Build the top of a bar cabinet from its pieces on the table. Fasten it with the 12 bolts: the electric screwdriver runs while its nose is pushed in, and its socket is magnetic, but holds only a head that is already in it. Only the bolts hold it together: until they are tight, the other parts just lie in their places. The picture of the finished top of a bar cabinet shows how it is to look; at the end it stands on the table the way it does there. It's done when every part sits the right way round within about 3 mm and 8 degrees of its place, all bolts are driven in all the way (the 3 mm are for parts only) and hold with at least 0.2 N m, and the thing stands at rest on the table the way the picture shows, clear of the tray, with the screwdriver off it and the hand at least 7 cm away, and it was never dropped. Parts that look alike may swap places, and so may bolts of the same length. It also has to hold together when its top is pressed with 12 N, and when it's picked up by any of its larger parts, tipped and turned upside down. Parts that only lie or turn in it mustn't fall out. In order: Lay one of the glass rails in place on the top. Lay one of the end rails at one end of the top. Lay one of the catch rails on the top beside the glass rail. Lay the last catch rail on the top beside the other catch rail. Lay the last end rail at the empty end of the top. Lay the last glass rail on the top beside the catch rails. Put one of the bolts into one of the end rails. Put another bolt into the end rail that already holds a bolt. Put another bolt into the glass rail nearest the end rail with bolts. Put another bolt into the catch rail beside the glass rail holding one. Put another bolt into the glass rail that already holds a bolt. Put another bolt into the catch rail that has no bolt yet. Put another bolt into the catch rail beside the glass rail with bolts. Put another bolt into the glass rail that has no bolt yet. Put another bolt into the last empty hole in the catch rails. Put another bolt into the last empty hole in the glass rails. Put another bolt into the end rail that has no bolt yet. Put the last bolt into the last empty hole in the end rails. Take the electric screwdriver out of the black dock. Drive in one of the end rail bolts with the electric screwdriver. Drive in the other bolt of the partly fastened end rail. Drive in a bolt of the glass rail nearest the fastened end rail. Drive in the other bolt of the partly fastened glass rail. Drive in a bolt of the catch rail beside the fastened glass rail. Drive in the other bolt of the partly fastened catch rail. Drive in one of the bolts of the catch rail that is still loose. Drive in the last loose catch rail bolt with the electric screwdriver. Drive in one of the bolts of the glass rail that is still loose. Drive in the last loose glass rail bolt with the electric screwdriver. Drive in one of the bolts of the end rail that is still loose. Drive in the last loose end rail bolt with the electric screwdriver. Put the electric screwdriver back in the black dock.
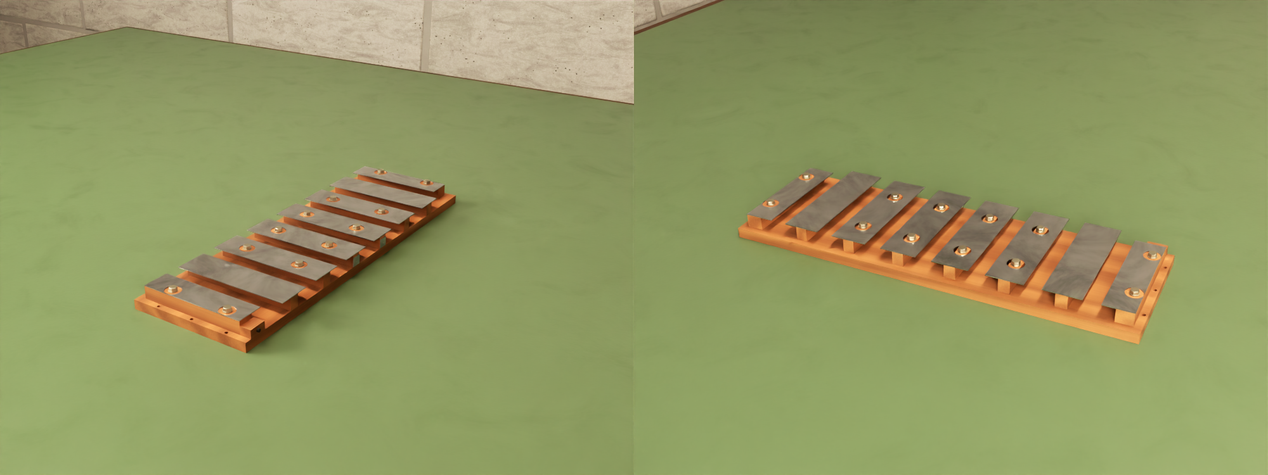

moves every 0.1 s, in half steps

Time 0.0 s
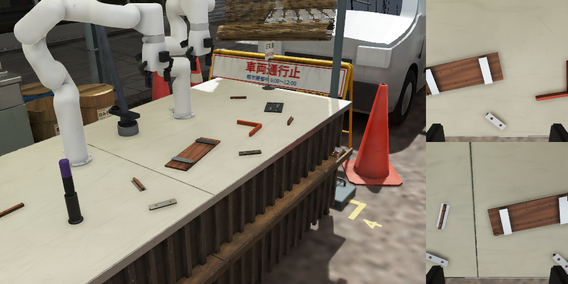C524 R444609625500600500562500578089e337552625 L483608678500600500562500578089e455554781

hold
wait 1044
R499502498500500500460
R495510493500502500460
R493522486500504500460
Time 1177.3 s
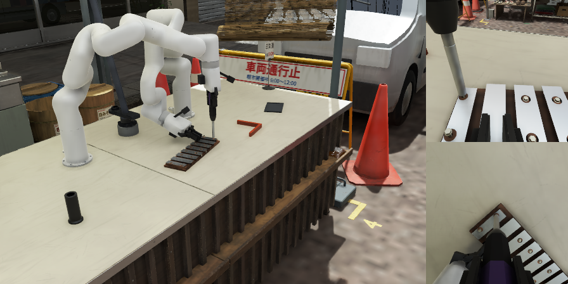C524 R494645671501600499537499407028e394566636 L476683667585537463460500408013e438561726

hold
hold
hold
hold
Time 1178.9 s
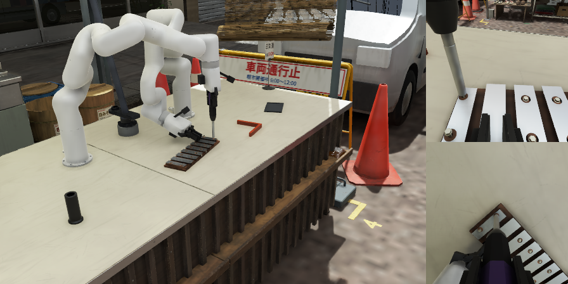C524 R494645671501600499537499407028e394566636 L476683667585537463460500408013e438561726

hold
hold
hold
hold
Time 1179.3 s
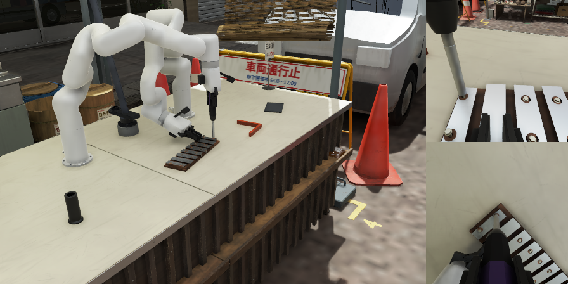C524 R494645671501600499537499407028e394566636 L476683667585537463460500408013e438561726

hold
hold
hold
hold
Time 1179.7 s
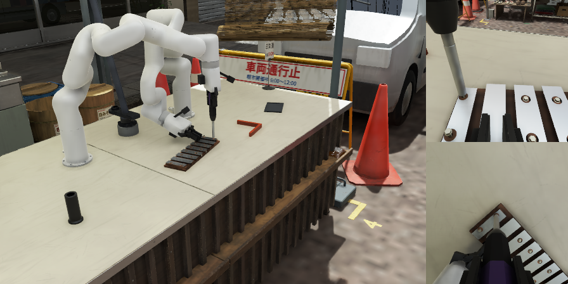C524 R494645671501600499537499407028e394566636 L476683667585537463460500408013e438561726

hold
hold
hold
hold
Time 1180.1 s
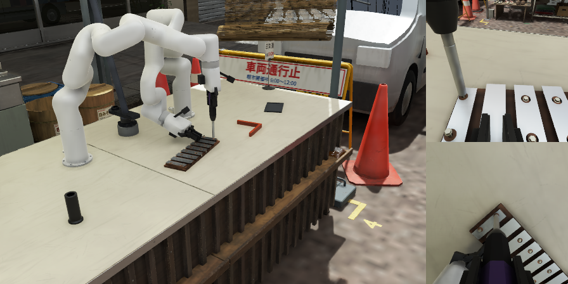C524 R494645671501600499537499407028e394566636 L476683667585537463460500408013e438561726

hold
hold
hold
hold
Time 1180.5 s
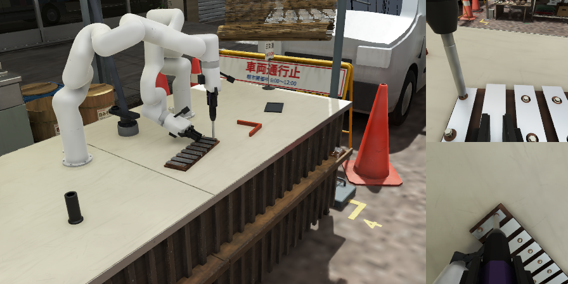C524 R494645671501600499537499407028e394566636 L476683667585537463460500408013e438561726

hold
hold
hold
hold
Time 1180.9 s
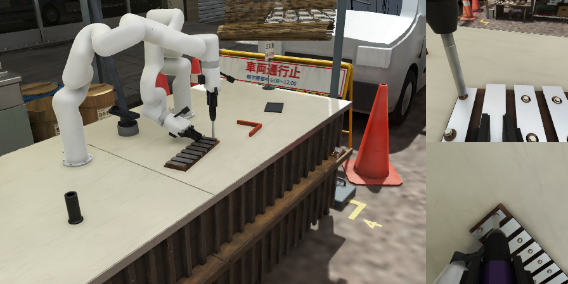C524 R494645671501600499537499407028e394566636 L476683667585537463460500408013e438561726

hold
hold
hold
hold
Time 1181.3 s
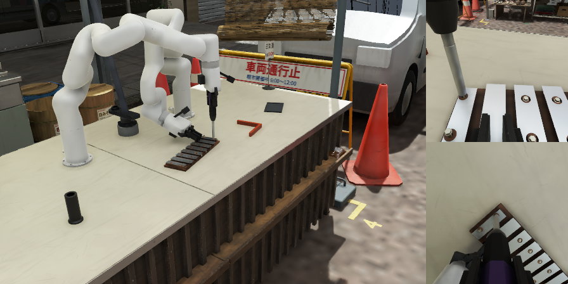C524 R494645671501600499537499407028e394566636 L476683667585537463460500408013e438561726

hold
hold
hold
hold
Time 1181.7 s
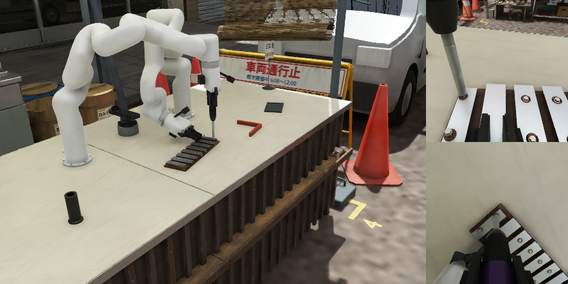C524 R494645671501600499537499407028e394566636 L476683667585537463460500408013e438561726

hold
hold
hold
hold
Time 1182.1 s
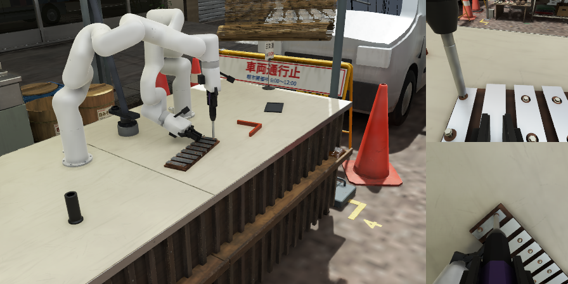C524 R494645671501600499537499407028e394566636 L476683667585537463460500408013e438561726

hold
hold
hold
hold
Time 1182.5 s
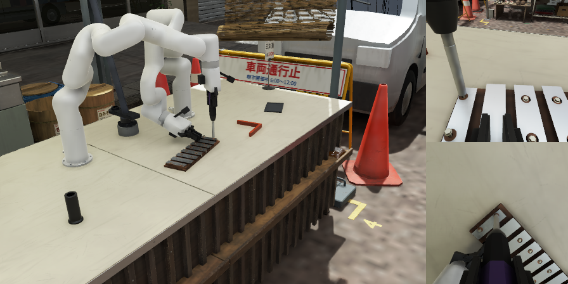C524 R494645671501600499537499407028e394566636 L476683667585537463460500408013e438561726

hold
hold
hold
hold
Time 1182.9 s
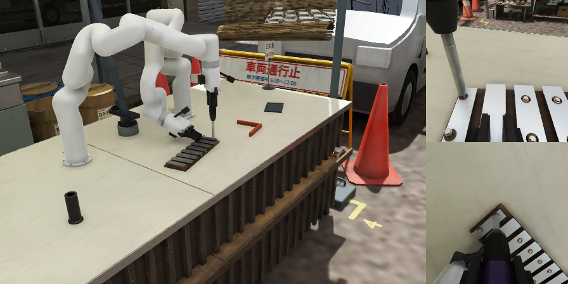C524 R494645671501600499537499407028e394566636 L476683667585537463460500408013e438561726

hold
hold
hold
hold
